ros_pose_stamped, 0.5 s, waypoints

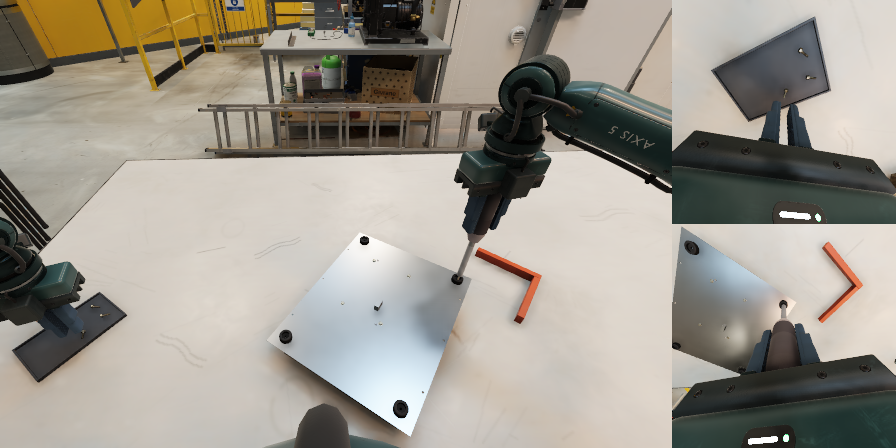R 488 -250 197, -1 0 -100, 19 -98 0, 30. L 415 439 48, 0 -1 -100, 33 -94 1, 11. Base. Camera 114 -3 521, 76 -3 -65, -3 -100 0
right_pose: {position: {x: 0.4882, y: -0.2496, z: 0.1972}, orientation: {x: 0.995, y: 0.095, z: -0.004, w: 0.000}}
right_gripper: {position: 0.0304}
left_pose: {position: {x: 0.4151, y: 0.4388, z: 0.0484}, orientation: {x: 0.986, y: 0.167, z: -0.002, w: 0.004}}
left_gripper: {position: 0.0111}
base: {forward: 0.0000, left: 0.0000, turn_left: 0.000}

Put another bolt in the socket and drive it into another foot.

right_pose: {position: {x: 0.4883, y: -0.2491, z: 0.1966}, orientation: {x: 0.995, y: 0.095, z: -0.004, w: -0.002}}
right_gripper: {position: 0.0013}
left_pose: {position: {x: 0.4152, y: 0.4388, z: 0.0482}, orientation: {x: 0.986, y: 0.167, z: -0.002, w: 0.004}}
